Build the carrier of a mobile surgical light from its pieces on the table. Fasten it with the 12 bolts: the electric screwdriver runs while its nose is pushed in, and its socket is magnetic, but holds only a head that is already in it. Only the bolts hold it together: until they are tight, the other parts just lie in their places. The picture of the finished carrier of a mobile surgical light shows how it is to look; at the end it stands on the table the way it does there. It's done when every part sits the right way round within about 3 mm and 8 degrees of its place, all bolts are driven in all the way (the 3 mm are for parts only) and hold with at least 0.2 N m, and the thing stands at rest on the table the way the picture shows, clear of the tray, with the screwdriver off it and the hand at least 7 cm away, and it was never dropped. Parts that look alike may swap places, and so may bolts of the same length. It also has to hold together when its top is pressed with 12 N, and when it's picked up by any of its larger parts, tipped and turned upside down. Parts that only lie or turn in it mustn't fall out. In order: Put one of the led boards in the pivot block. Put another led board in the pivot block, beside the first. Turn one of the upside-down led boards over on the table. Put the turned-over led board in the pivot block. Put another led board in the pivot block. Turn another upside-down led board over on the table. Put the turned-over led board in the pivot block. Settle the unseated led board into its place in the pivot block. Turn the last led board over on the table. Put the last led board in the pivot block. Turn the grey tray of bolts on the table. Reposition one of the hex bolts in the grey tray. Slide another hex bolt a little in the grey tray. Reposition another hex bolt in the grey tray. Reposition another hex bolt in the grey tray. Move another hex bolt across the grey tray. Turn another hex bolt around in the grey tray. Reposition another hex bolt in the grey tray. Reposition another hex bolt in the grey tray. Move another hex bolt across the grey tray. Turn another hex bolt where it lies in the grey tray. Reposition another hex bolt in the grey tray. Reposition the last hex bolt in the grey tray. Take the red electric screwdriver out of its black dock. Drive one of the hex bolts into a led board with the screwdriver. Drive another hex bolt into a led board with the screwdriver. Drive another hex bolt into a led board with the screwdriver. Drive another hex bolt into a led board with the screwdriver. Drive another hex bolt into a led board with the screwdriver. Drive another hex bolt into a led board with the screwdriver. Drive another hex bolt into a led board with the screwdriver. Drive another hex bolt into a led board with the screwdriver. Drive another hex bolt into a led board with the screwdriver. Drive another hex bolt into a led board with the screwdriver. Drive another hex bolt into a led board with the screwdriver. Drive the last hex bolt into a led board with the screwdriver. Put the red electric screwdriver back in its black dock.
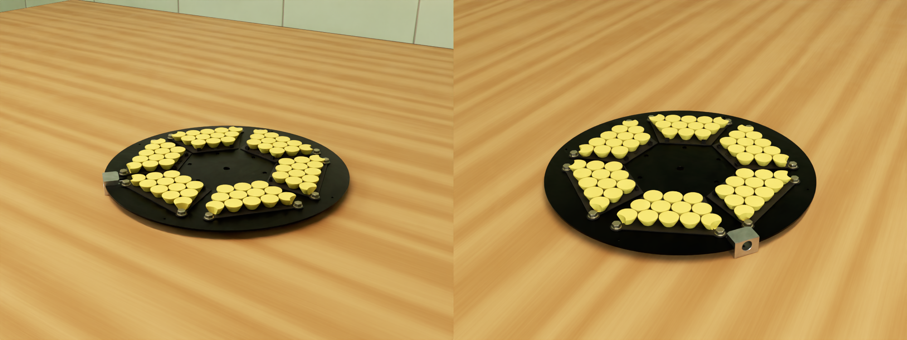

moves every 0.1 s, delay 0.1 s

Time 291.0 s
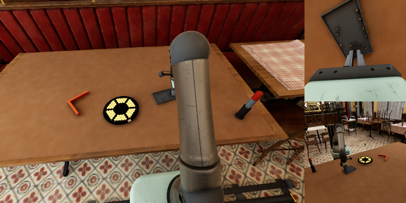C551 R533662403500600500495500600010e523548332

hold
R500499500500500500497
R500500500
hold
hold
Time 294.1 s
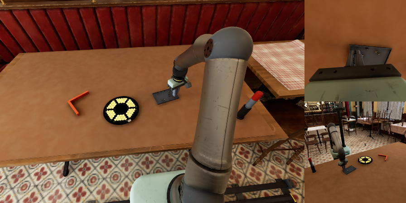C551 R535658397500600500422500437006e545543328

R501500498500467500500
R502500498500467500500
R502500497500466500500
R501500497500466500500
R501501497500468500500
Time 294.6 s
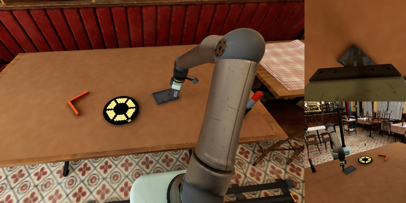C551 R536658396500600500477500403006e551544327

R501503497500470500500
R501506498500479500500
R500509499500490500500
R499507500
R499503500500499500504
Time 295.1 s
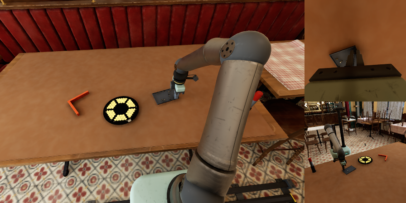C551 R537661395500600500509500400006e554546328

hold
R500500500
hold
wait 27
R500498500500501500500
R499491500500504500500
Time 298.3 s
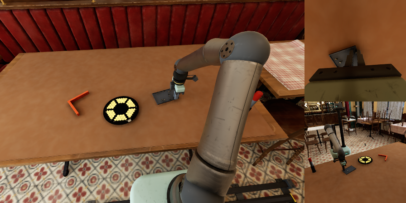C551 R537661395500600500510500400010e554545328

R498487500500510500506
R496489499500521500500
R494494499500531500500
R493497498500534500500
R494498498500534500500
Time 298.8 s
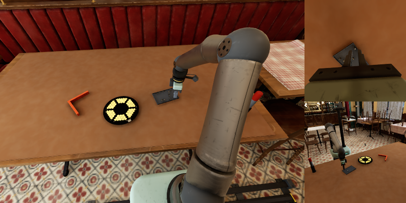C551 R534656395500600500472500404016e549542325

R494499498500534500500
R493499498500534500500
R493498498500534500500
R494498499500534500500
R494499499500534500500
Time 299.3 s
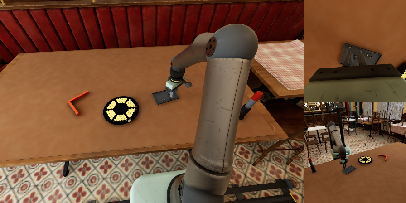C551 R530655394500600501419500441016e541540324

R494499498500534500500
R493499498500534500500
R493499499500533500500
R493499499500533500500
R493498499500534500500
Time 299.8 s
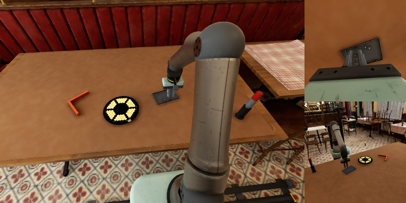C551 R527655393500600500400500503016e533539323

R493498499500534500500
R493499499500534500500
R494499498500534500500
R494499498500534500500
R493499498500534500500
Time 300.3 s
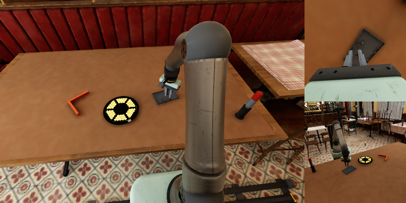C551 R523654393500600500423500564016e526538322

R492499498500534500500
R493499498500534500500
R493499499500533500500
R493499499500533500500e492500498
R493499498500534500500
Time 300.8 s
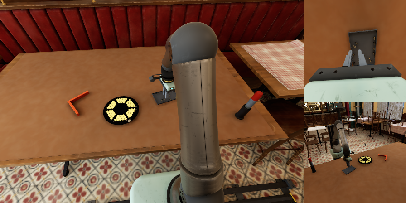C551 R519654392500600500478500598016e519538321

R494498498500534501500
R493499498500533500500
R494499499500530500500
R495499499500524500500
R498499499500513500500
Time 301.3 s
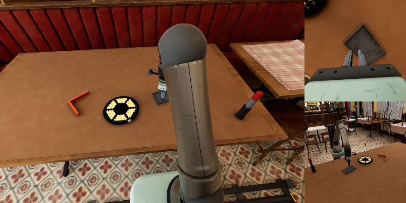C551 R516653391500600500539500592016e514539319

hold
hold
hold
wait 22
R500501500
R499505501500501500500
